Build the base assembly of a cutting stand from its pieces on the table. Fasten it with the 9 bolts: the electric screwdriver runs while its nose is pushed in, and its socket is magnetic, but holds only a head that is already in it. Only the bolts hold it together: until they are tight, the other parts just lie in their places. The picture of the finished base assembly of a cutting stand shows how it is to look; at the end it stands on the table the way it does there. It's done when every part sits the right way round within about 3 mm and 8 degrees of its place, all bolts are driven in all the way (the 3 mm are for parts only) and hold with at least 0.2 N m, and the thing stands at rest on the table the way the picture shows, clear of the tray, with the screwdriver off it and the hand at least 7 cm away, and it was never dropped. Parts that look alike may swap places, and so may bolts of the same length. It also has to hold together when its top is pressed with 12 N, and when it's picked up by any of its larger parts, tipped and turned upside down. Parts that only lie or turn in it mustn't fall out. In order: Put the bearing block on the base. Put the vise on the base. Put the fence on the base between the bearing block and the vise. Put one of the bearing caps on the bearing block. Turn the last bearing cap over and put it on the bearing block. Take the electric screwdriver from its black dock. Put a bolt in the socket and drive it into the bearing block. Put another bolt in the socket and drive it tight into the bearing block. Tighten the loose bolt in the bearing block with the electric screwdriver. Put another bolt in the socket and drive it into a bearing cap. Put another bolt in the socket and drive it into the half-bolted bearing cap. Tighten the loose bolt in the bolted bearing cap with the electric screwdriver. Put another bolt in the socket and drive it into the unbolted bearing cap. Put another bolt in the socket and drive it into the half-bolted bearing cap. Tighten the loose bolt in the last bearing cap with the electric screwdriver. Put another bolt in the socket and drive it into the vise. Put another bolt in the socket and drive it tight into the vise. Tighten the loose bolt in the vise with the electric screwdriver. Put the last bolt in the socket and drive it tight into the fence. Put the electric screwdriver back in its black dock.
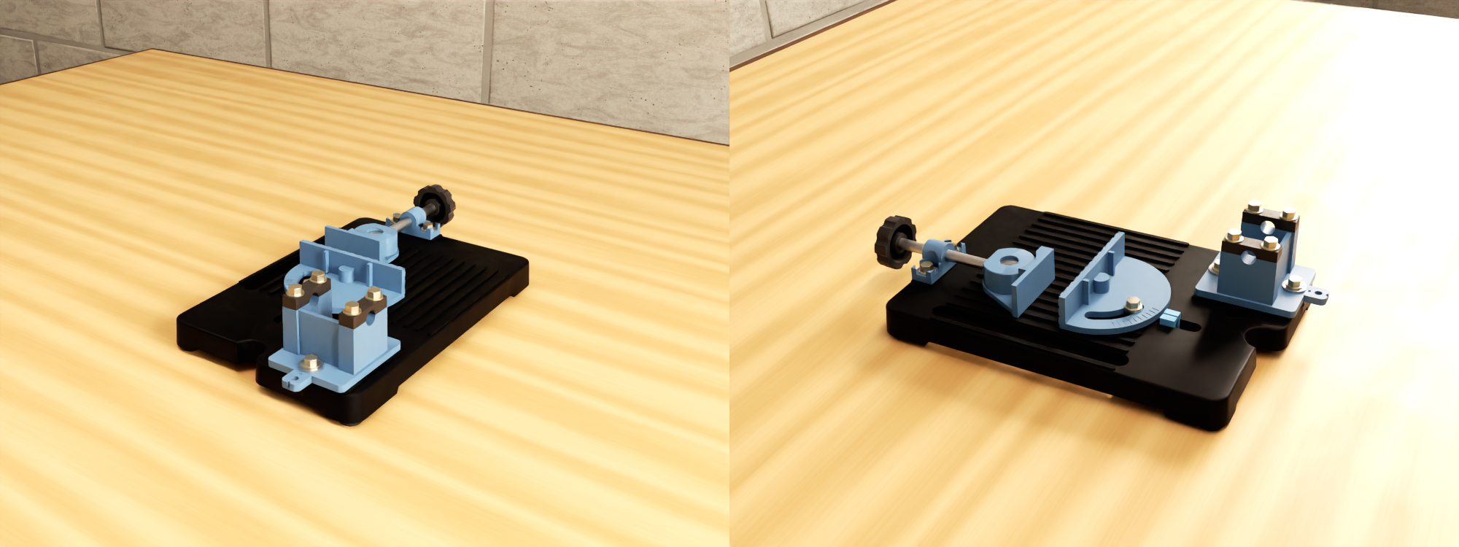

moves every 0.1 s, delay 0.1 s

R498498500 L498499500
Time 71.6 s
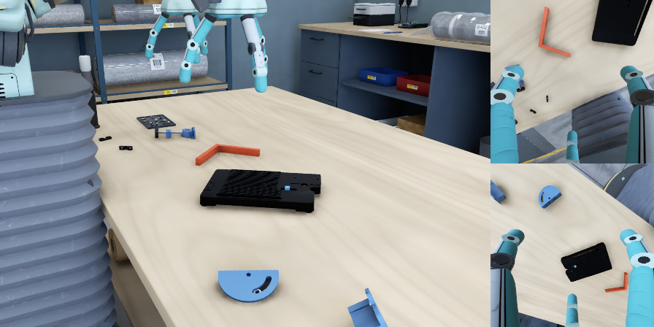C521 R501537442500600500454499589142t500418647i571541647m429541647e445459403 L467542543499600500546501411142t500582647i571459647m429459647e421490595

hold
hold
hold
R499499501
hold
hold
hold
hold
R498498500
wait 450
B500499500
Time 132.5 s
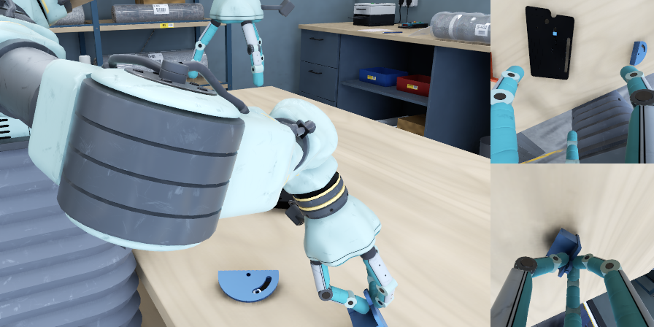C521 R545597377546589501589454502003t500485644i506505642m496504641e490527314 L501542476499600500546501411142t500582647i571459647m429459647e454490528

Ri501500499
hold
Rt500499501i506503502m493503503
R498496500t500500501i507503503
R498493500i508504503
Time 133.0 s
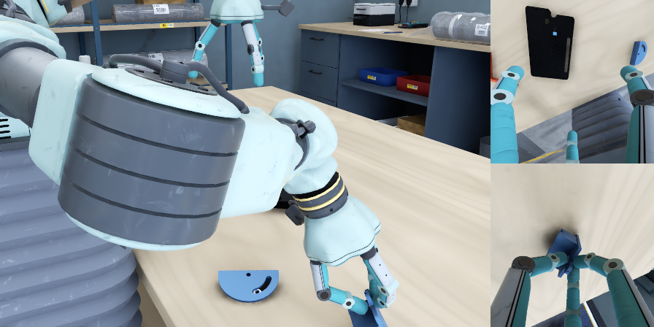C521 R545597377546589501589454502009t500483645i509506642m492506642e490527314 L501542476499600500546501411142t500582647i571459647m429459647e454490528

R498488500i504502501
R499484500t500498501i503501502m496502502
R499478500t500497501i503501501m495502502
R499473500
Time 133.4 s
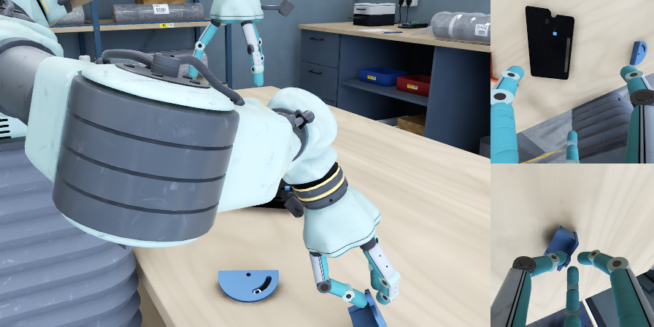C521 R545593377546589501589454502018t500481646i515509645m487508644e490526314 L501542476499600500546501411142t500582647i571459647m429459647e454490528

R499474501t500499500m497501501
R499480501i501500501
R499488500i501500501m498501501
R499493500
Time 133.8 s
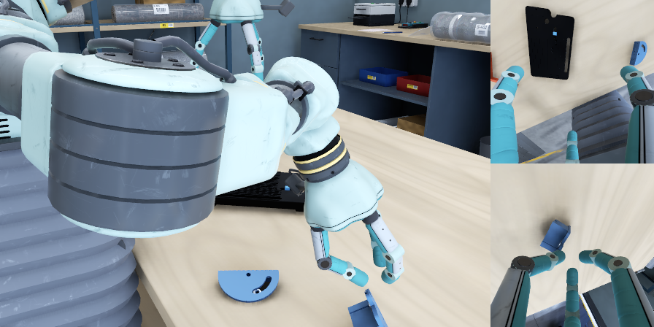C521 R545586377546589501589454502023t500480646i517510646m484510646e489524313 L501542476499600500546501411142t500582647i571459647m429459647e454490528

Ri501501500
hold
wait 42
R495499500500501500500
R489501500500502500500
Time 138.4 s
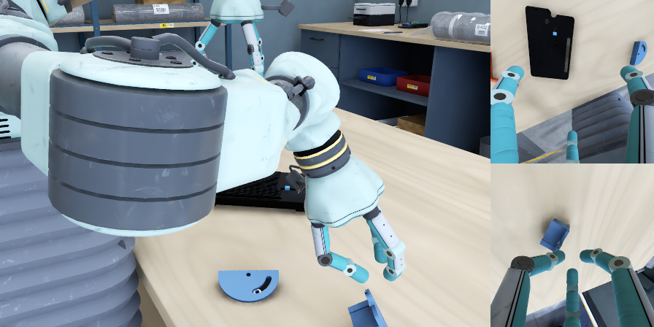C521 R545585377546589501589454502025t500479646i518511646m482510646e489524313 L501542476499600500546501411142t500582647i571459647m429459647e454490528

R485502500500503499500
R483503500500504499500
R486502500
hold
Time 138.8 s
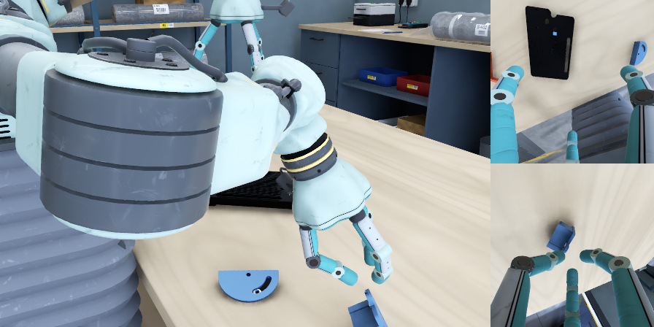C521 R541586377546589500589454499025t500479646i518511646m482510646e488524312 L501542476499600500546501411142t500582647i571459647m429459647e454490528

hold
hold
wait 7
R500501500
R501504500
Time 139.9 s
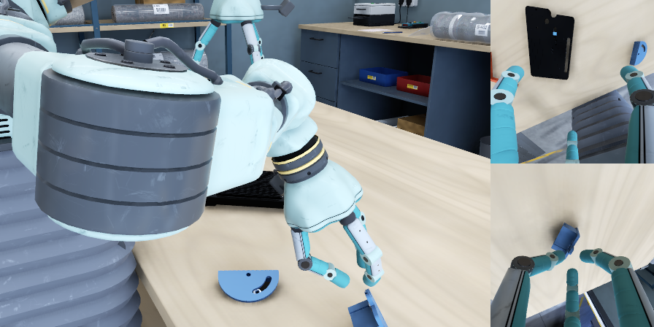C521 R539586377546589499589454498025t500479646i518511646m482510646e488524312 L501542476499600500546501411142t500582647i571459647m429459647e454490528

R505512500499500500500
R508518500
R510520500
R509518501
